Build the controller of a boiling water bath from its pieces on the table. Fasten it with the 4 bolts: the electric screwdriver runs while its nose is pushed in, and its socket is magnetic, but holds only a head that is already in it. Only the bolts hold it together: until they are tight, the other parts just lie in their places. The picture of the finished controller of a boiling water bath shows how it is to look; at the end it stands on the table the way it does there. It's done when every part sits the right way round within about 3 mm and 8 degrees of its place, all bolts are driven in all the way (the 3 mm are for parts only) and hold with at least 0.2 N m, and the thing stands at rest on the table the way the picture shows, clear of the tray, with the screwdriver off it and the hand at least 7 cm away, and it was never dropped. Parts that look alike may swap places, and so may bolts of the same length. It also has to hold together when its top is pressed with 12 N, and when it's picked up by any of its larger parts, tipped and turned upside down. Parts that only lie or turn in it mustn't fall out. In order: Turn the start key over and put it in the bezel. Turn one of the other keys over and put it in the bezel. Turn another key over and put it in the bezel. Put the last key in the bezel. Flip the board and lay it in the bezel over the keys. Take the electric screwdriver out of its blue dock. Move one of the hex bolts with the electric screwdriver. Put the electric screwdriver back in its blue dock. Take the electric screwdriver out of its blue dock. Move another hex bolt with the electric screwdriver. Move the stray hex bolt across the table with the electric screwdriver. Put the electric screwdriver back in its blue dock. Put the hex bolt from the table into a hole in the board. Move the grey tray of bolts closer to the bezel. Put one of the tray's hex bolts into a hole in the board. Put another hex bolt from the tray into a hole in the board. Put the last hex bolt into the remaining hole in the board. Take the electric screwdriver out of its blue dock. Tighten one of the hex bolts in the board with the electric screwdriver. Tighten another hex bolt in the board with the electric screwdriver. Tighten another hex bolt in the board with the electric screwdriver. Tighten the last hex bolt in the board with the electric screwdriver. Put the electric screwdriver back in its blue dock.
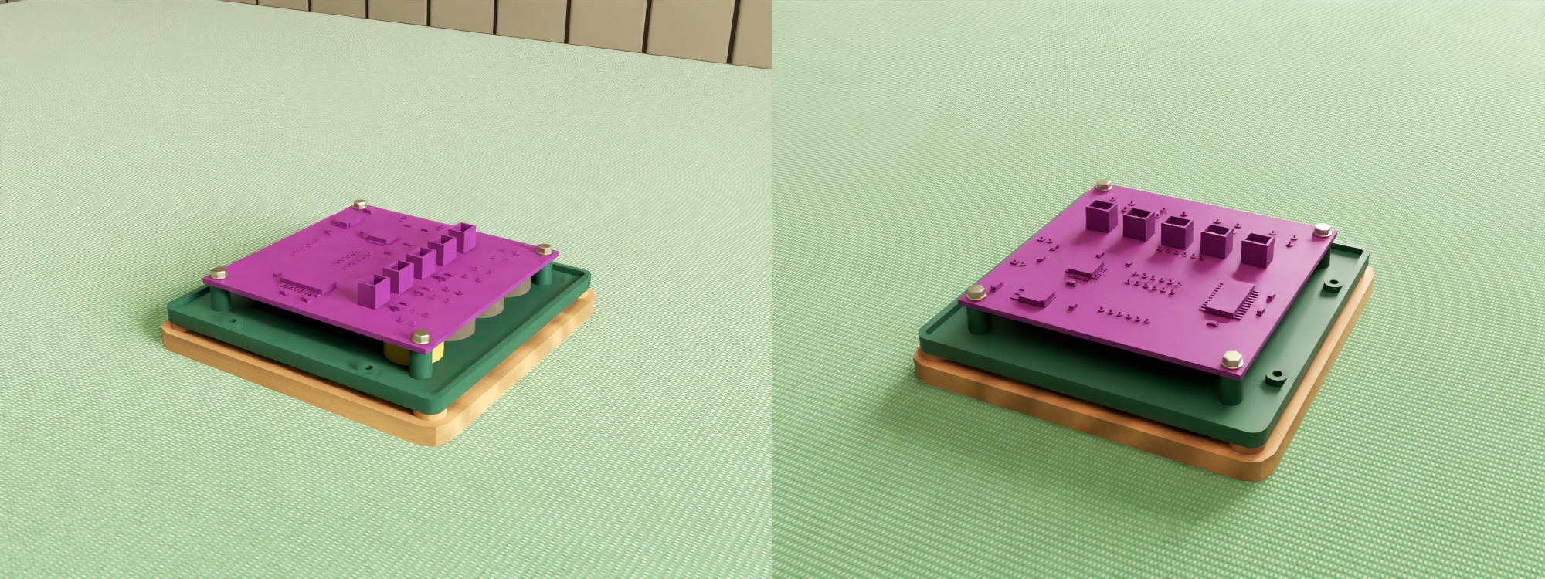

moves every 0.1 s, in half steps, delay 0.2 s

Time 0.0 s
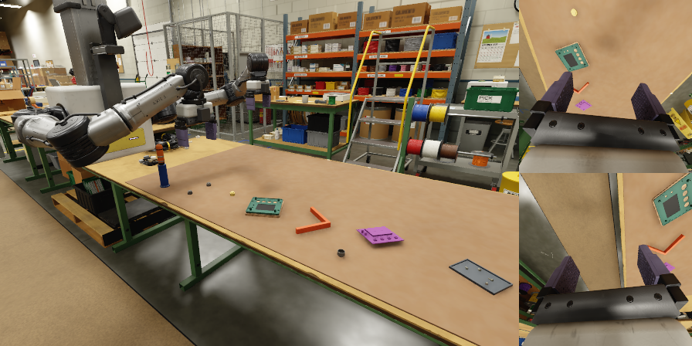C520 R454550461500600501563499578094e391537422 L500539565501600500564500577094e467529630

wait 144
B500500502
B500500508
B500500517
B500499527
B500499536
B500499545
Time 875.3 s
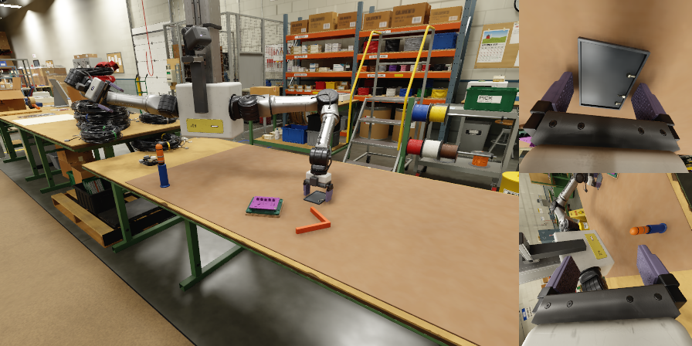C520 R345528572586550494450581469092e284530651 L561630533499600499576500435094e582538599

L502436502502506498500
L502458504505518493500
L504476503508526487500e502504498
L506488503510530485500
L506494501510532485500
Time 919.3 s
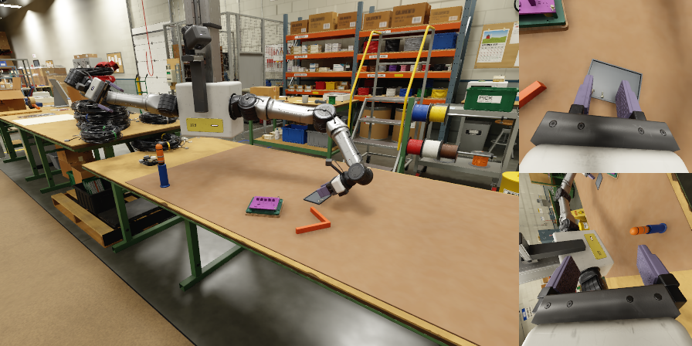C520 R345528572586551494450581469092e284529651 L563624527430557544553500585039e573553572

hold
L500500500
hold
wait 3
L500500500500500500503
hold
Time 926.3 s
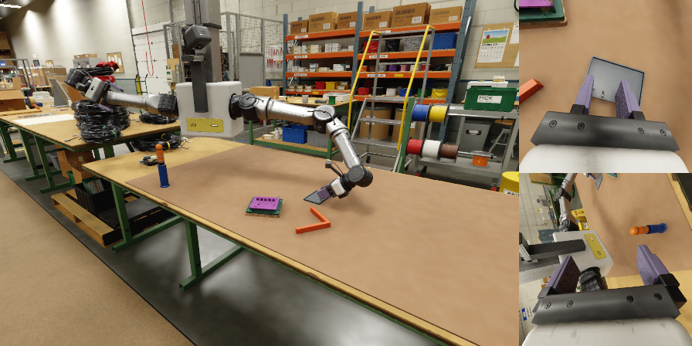C520 R345528572586550494450581469092e284529651 L563626527430558543553500585034e573554572

L500506500
L500504500500500500497
hold
L502502500500498498497
hold
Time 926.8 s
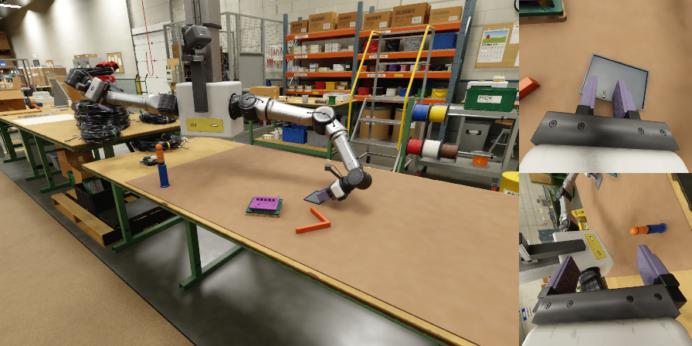C520 R345528572586551494450581469092e284529651 L563628527430557543553501585028e573555571

L504502501500500498497
hold
L504502501500500498497
hold
L504502501502500498497
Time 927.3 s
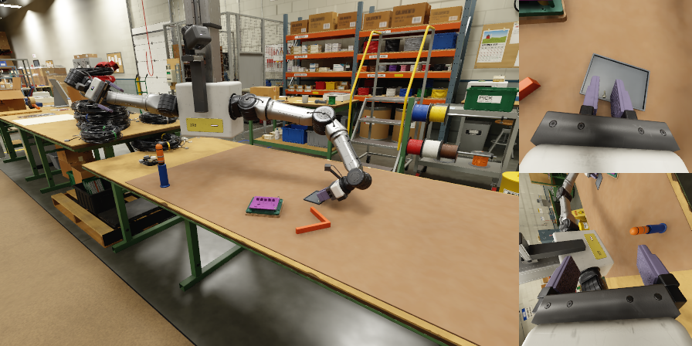C520 R345528572586551494450581469092e284529651 L563628527430558543553501585019e573555571

hold
L502502500500500500497
hold
L502502502500498498497
hold
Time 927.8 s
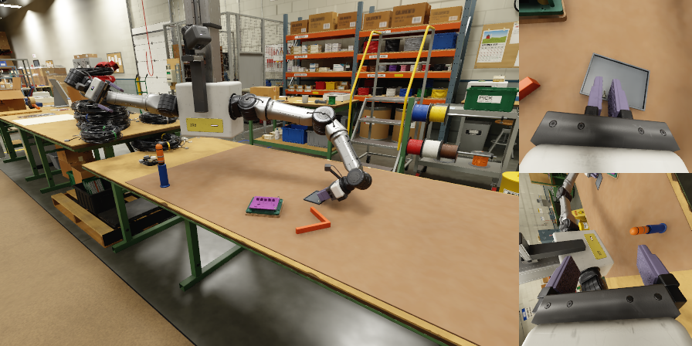C520 R345528572586550494450581469092e284529651 L563628527430557543553501585013e573555571

L504502501500500498497
hold
hold
hold
hold
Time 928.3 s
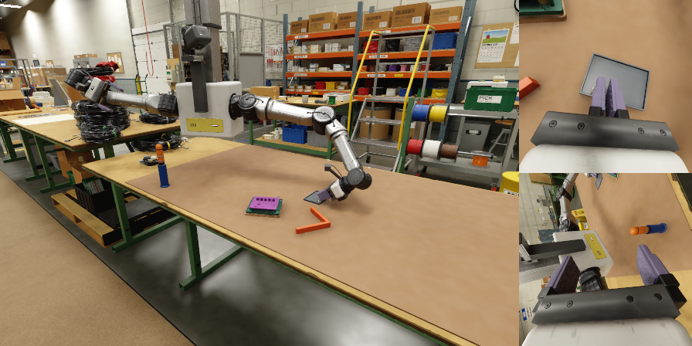C520 R345528572586551494450581469092e284529651 L563628527430558542552501585006e573555571

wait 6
L502500502
L499500506
L494500513
L490500517
L490500515502500500507
L495500509
hold
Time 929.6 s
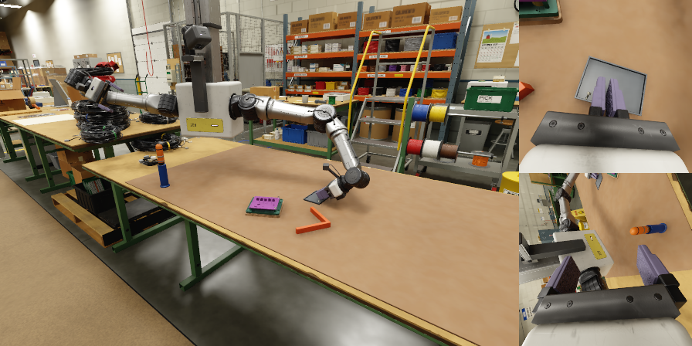C520 R345528572586550494450581469092e284529651 L561628530431558543552500585006e574553574

L500500500
hold
hold
hold
hold
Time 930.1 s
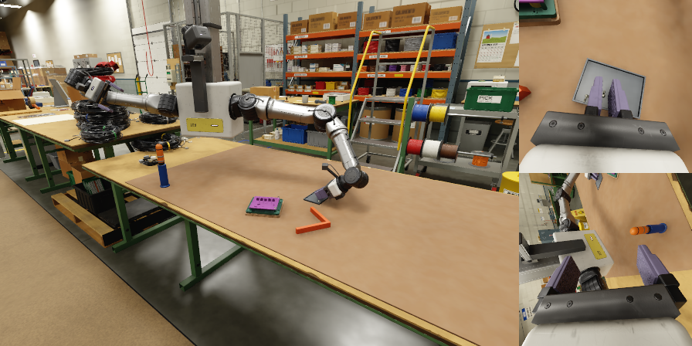C520 R345528572586550494450581469092e284529651 L561628530431558543552500585013e574553574

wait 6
L500496500500500500506
L500490500
L502486500498500500519
L502486500
L502488498500500500514
L502492498
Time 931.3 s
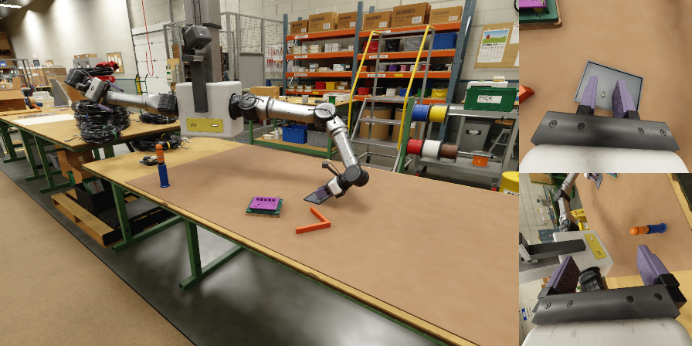C520 R345528572586550494450581469092e284529651 L562625530431558542552500585032e575551575

L502494500
hold
hold
hold
hold
hold
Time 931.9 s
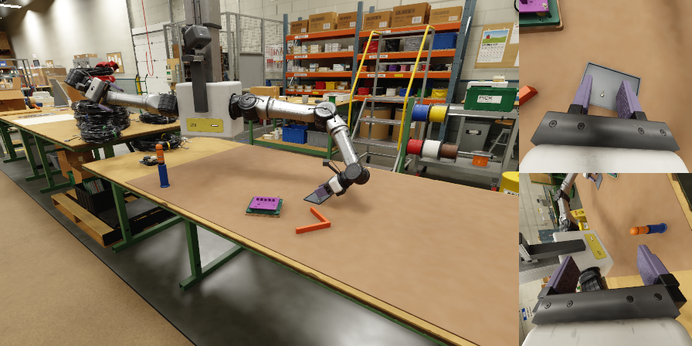C520 R345528572586550494450581469092e284529651 L562624530431558542552500585041e575551575

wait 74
L500500500500502500497
L500508500500508500500
L498514500500516502500
L498518500500518502500
L500516500502518500497
L500510502502512500500
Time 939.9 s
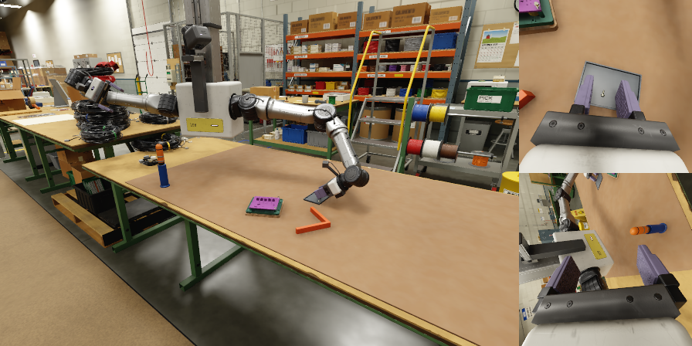C520 R345528572586550494450581469092e284529651 L562626530434557549560501580038e574554572

L500504500500504500497
hold
L500500500500500500497
L500500500
L500500500500500500497
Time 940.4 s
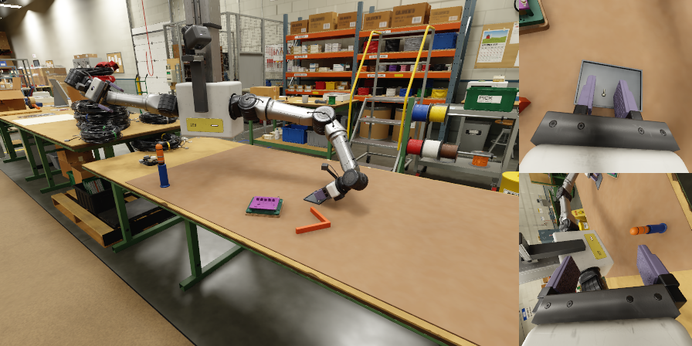C520 R345528572586550494450581469092e284529651 L562628530437557553564500577029e573555571

hold
L500502500500500500488
L502506500
L502508502500500500483
hold
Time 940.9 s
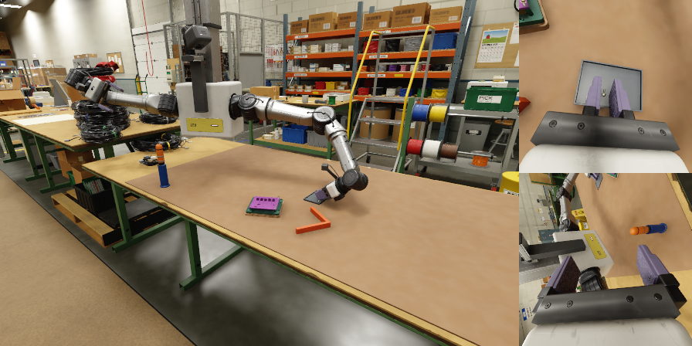C520 R345528572586550494450581469092e284529651 L562628530437557553564500577014e572555571

hold
hold
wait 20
L496502500
L496486502
L498464502
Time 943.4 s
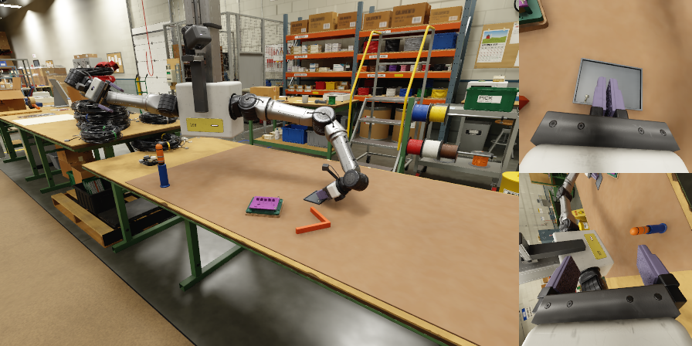C520 R345528572586550494450581469092e284529651 L562628530437557553564500577004e572556571

L496442500
L488432498498500498500
L473448497493498491500
L459470497486496482500
L445488499481494476500
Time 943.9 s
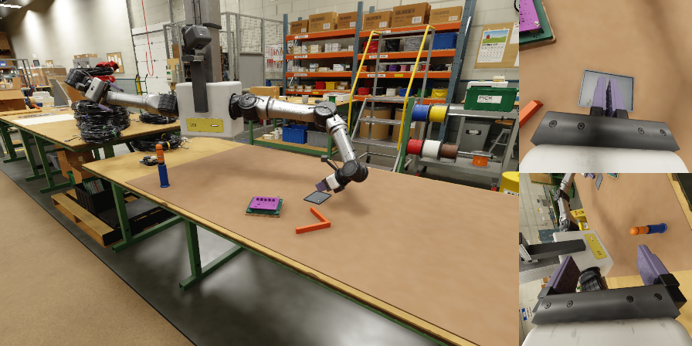C520 R345528572586550494450581469092e284529651 L560616530438559552564500577004e576547578

L437498498478492472500
L435504496478492472500
L433504496478494472500
L433504496480494472500
L435502496478494472500
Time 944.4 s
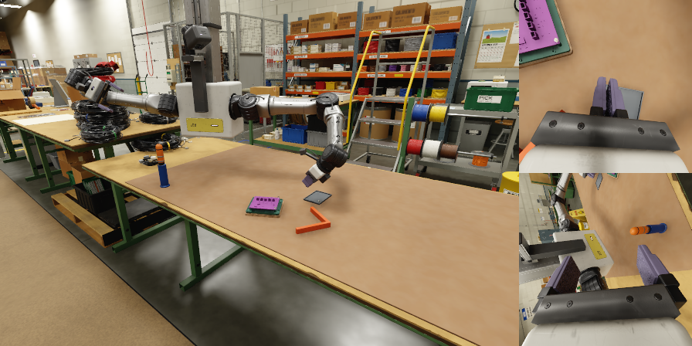C520 R345528572586550494450581469092e284529651 L544614530453581536560499580004e579540586

L437502496478494472500
L437502498480494472500
L435504498480494472500
L435502498482494470500
L435502498482494470500
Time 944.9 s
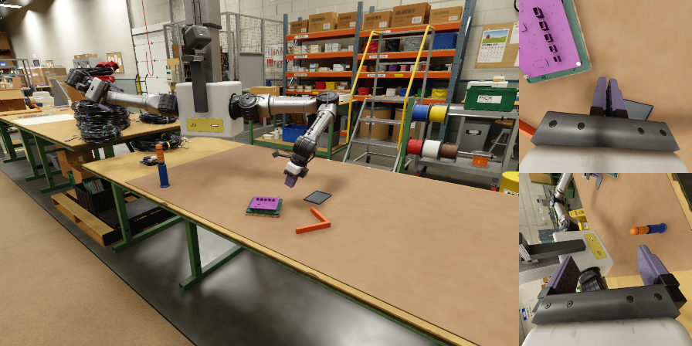C520 R345528572586550494450581469092e284529651 L526615529476596516555500583004e579540584

L437502498482494470500
L437502498482492470500
L435500498482492470500
L435500498482494470500e454548423
L437500496482494470500
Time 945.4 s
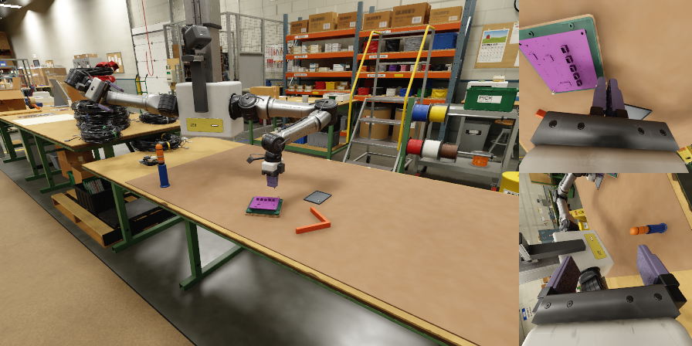C520 R345528572586550494450581469092e284529651 L509615528503600499549499587004e573551570

L443500495484494470500
L453502498486494471500
L466508500490496481500
L478516503
L490514503
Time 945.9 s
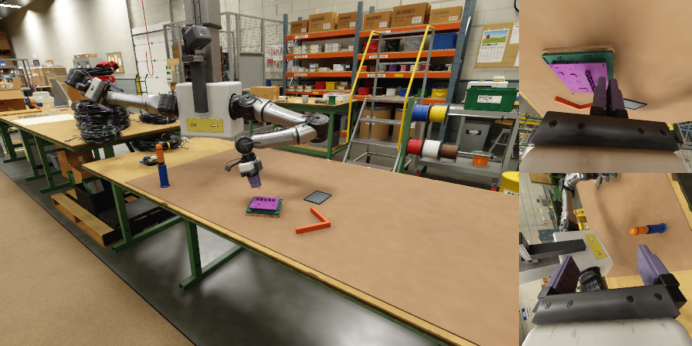C520 R345528572586551494450581469092e284529651 L494615527530594485544500590004e558563552

hold
hold
hold
hold
hold
hold
